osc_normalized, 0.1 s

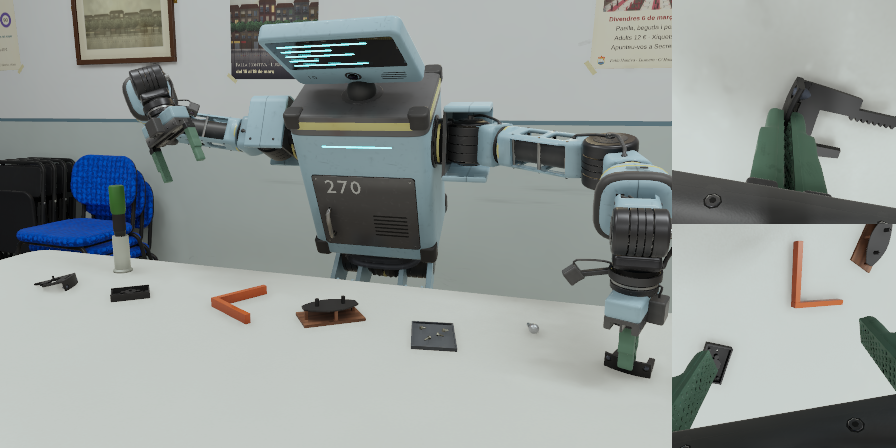R 368 -345 278, 12 44 -89, 21 86 46, 110. L 530 541 25, -14 4 -99, -91 39 15, 3. Base. Camera 1408 363 397, -93 -31 -20, -32 95 0

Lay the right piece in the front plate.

[0.039, 0.065, -0.079, 0.063, -0.012, 0.022, -1.00, 0.000, 0.000, 0.000, 0.000, 0.000, 0.000, 1.00, 0.000, 0.000, 0.000]
